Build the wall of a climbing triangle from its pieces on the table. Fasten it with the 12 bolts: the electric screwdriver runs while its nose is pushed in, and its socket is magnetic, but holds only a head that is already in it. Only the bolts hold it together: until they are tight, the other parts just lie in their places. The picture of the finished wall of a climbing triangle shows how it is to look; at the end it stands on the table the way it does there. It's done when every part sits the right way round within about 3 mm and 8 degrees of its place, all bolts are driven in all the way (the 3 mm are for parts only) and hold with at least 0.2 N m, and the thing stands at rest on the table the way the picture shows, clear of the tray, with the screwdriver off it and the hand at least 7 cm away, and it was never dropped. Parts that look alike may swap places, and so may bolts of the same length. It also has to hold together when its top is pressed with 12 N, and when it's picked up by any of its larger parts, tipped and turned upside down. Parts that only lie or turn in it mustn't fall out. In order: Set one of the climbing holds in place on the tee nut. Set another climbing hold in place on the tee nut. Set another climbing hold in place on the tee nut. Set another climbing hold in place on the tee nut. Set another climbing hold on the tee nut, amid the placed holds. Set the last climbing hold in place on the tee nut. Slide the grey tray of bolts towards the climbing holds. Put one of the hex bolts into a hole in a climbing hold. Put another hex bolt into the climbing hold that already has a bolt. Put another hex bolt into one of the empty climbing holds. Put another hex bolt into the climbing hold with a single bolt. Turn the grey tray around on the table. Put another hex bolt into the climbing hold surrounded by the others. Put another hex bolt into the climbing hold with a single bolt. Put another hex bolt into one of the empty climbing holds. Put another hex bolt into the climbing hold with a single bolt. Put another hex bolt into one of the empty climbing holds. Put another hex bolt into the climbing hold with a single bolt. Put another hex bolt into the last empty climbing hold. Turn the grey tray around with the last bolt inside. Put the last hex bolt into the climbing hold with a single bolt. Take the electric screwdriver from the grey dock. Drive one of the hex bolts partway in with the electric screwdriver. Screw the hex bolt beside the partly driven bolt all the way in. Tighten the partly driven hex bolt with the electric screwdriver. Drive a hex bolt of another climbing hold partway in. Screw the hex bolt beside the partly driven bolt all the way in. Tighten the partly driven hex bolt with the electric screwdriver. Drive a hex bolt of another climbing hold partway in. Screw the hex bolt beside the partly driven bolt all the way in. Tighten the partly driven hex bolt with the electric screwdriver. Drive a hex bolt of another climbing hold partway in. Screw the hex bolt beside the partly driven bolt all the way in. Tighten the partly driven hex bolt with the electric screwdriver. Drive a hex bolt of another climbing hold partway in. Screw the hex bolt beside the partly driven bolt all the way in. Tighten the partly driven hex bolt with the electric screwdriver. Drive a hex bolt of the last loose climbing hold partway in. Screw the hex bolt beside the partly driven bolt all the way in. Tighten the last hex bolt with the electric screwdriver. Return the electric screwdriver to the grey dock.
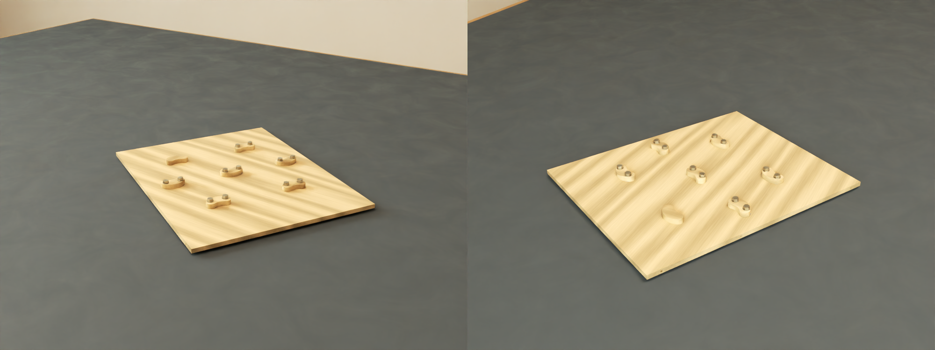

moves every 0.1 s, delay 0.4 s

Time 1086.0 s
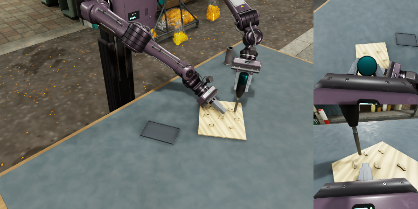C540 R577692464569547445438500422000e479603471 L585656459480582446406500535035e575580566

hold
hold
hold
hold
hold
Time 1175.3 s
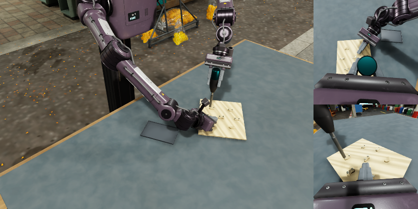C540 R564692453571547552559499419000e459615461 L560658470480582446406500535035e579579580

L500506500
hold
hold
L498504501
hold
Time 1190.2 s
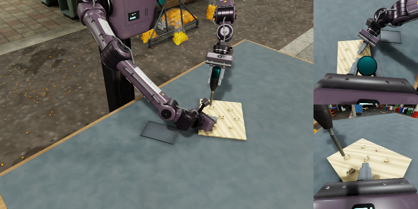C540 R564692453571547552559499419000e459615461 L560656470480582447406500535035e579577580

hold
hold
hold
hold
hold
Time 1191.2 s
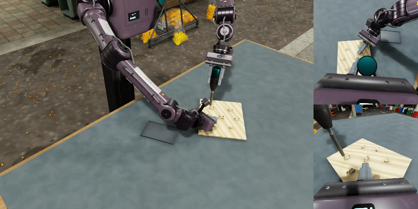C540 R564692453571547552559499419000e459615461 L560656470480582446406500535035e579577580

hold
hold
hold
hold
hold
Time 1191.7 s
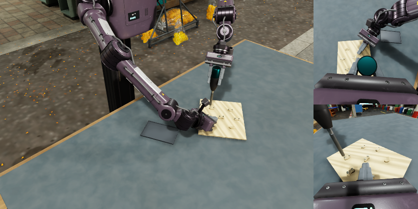C540 R564692453571547552559499419000e459615461 L560656470480582446406500535035e579577580

hold
hold
hold
hold
hold
hold
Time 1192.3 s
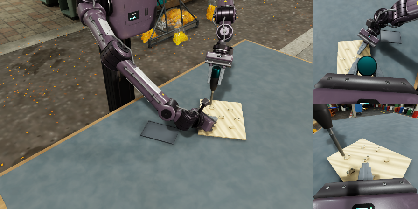C540 R564692453571547552559499419000e459615461 L560656470480582446406500535035e579577580

hold
hold
hold
hold
hold
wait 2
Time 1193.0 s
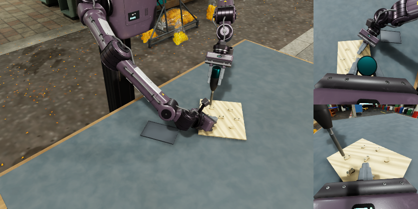C540 R564692453571547552559499419000e459615461 L560656470480582446406500535035e579577580

hold
hold
hold
L500499501
L500500501
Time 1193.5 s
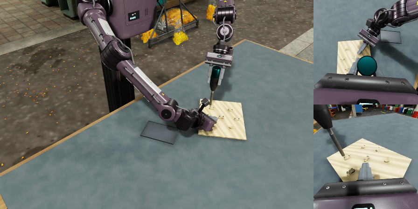C540 R564692453571547552559499419000e459615461 L560656470480582446406500535035e579577580

L500502501
L500502501
L500501501
L500501501
L500502500
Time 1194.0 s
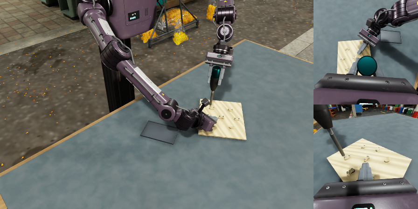C540 R564692453571547552559499419000e459615461 L560656470480582446406500535035e579577580

L500502500
L500502500
L499501501
L499501501
hold
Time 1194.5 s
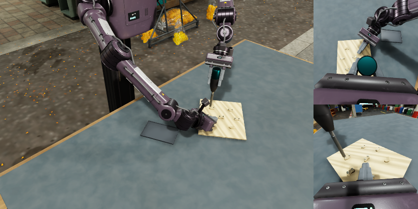C540 R564692453571547552559499419000e459615461 L560658470480582446406500535035e579578580

hold
hold
hold
hold
hold
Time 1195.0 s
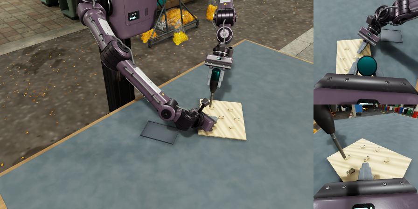C540 R564692453571547552559499419000e459615461 L560659470480582446406500535035e579579579

hold
hold
hold
hold
hold
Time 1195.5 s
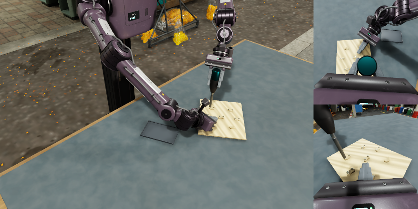C540 R564692453571547552559499419000e459615461 L560659470480582446406500535035e579579579

hold
hold
hold
hold
hold
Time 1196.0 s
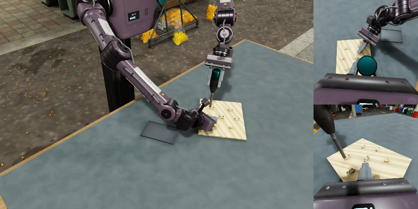C540 R564692453571547552559499419000e459615461 L560659470480582446406500535035e579579579

hold
hold
hold
hold
hold
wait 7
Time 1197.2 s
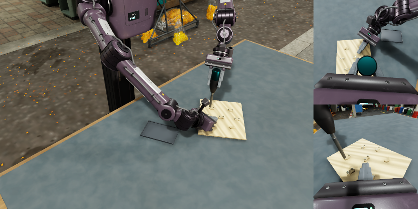C540 R564692453571547552559499419000e459615461 L560659470480582446406500535035e579579579

hold
L500501501
L500503501
L500504501
L500505501
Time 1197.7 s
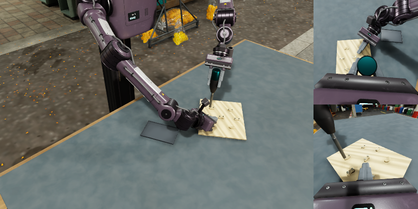C540 R564692453571547552559499419000e459615461 L560659470480582446406500535035e579579579

L500505501
L499505501
hold
hold
hold
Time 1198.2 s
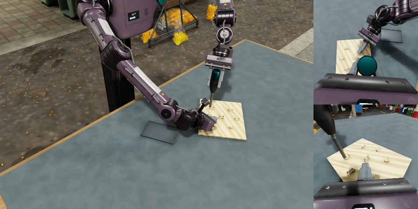C540 R564692453571547552559499419000e459615461 L560659470480582446406500535035e579579579

hold
hold
hold
L500504500
hold
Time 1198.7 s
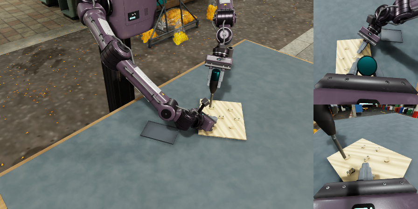C540 R564692453571547552559499419000e459615461 L560660470480582446406500535035e579579579

hold
hold
hold
hold
L500500500
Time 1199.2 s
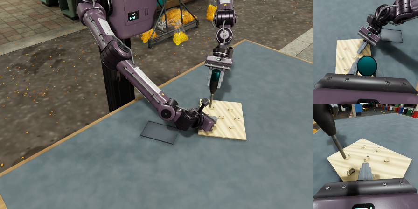C540 R564692453571547552559499419000e459615461 L560660470480582446406500535035e579579579

L500497500
L500497500
hold
hold
hold
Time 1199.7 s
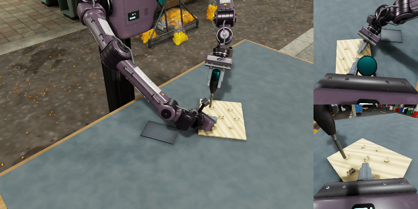C540 R564692453571547552559499419000e459615461 L560659470480582447406500535035e579579579

hold
hold
hold
hold
hold
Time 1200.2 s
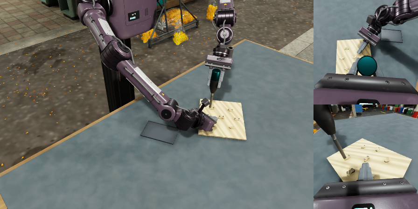C540 R564692453571547552559499419000e459615461 L560659470480582447406500535035e579579579

hold
hold
hold
hold
hold
hold
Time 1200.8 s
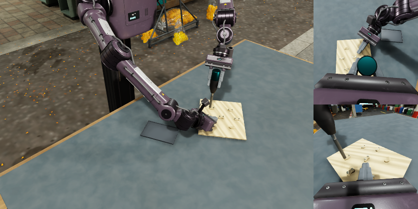C540 R564692453571547552559499419000e459615461 L560659470480582447406500535035e579579579

hold
hold
hold
hold
hold
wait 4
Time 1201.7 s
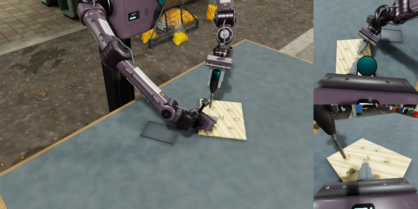C540 R564692453571547552559499419000e459615461 L560659470480582447406499535035e579579579

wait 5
L500496501
L499494501
L499493501
L500496501
L503496500
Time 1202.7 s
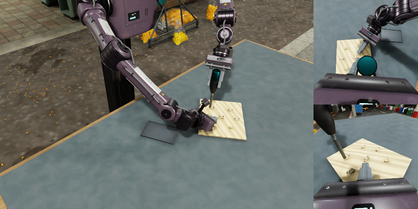C540 R564692453571547552559499419000e459615461 L560659470480582447406500535035e579579579

L506496500
L507497500
L508497499
L505498499
hold
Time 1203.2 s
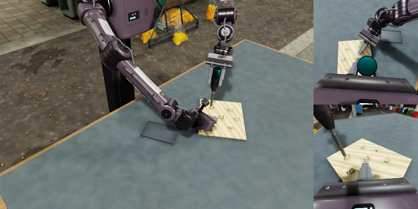C540 R564692453571547552559499419000e459615461 L561657470480582446406500535035e579578579

L499499501
hold
hold
hold
hold
hold
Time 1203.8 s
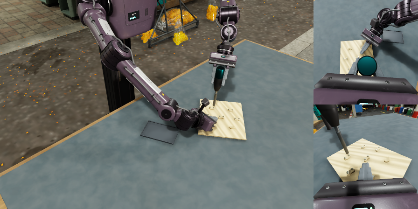C540 R564692453571547552559499419000e459615461 L564656469480582446406500535035e579578579

hold
hold
hold
hold
hold
hold
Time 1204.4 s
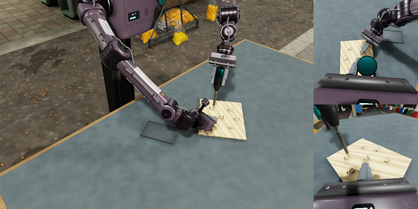C540 R564692453571547552559499419000e459615461 L564656469480582446406500535035e579578579

hold
hold
hold
hold
hold
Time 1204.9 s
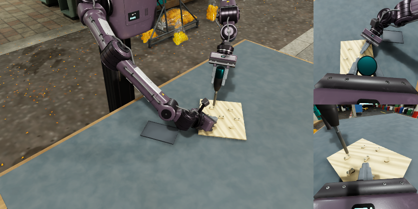C540 R564692453571547552559499419000e459615461 L564656469480582446406500535035e579578579

hold
hold
hold
hold
hold
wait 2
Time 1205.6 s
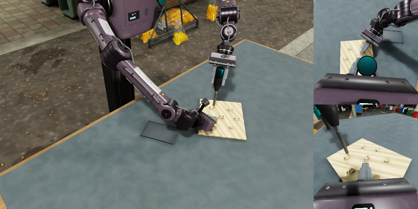C540 R564692453571547552559499419000e459615461 L564656469480582446406500535035e579578579

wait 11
L500499500
L500500497
L499502495
L499502494
L500501494
L500503496
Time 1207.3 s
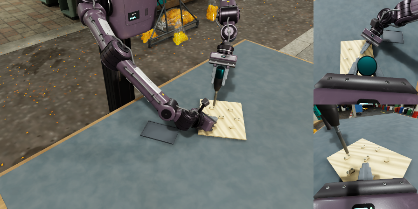C540 R564692453571547552559499419000e459615461 L564656469480582446406500535035e579578579

L500504499
L500503501
L499501501
L499500502
L500500502
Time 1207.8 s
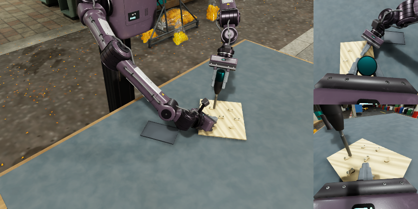C540 R564692453571547552559499419000e459615461 L564659466480582446406500535035e578579576

L500499503
L500498503
hold
hold
L500496500
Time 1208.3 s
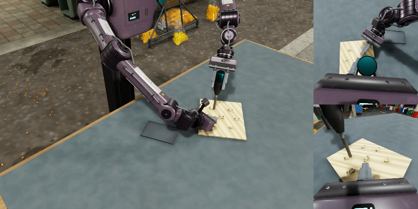C540 R564692453571547552559499419000e459615461 L564659466480582446406500535035e579579576

L500493499
L500493502
L499495505
L499495506
L499495506
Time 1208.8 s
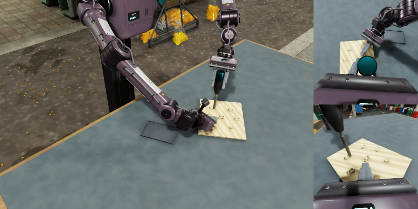C540 R564692453571547552559499419000e459615461 L564658467480582446406500535035e579579577

hold
hold
L499499501
hold
hold
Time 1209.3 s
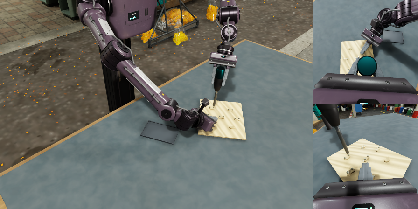C540 R564692453571547552559499419000e459615461 L564656469480582446406500535035e579578579

hold
hold
hold
hold
hold
